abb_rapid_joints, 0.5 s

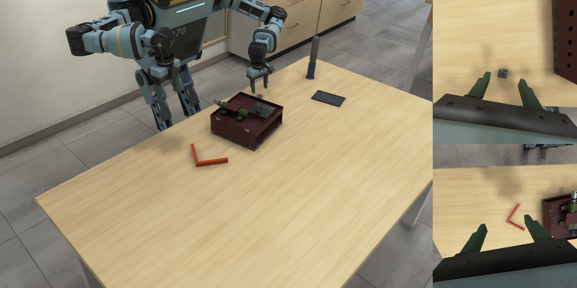R joints 124 70 -96 108 97 -95 27, 445 -392 1048, 0 0 -100, -18 98 0, 80. L joints 84 39 -87 110 -118 89 54, 428 182 828, 5 10 -99, -31 -94 -11, 60. Torso joints 458. Base. Camera 1433 -1122 1768, -56 55 -62, 71 71 0
T_ROB_R: MoveAbsJ [124.1,70.1,-96.4,107.7,96.6,-94.9,27.3], vmax, fine, tool0;
T_ROB_R: g_MoveTo 80.5;
T_ROB_L: MoveAbsJ [84.4,39.4,-87.0,110.4,-118.1,89.3,53.8], vmax, fine, tool0;
T_ROB_L: g_MoveTo 60.3;
Set_torso [457.5];
Set_base [0.0,0.0,0.0];

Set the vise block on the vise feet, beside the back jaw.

T_ROB_L: MoveAbsJ [83.8,39.3,-87.7,110.2,-118.9,90.4,56.0], vmax, fine, tool0;
Set_base [0.0,0.1,0.0];
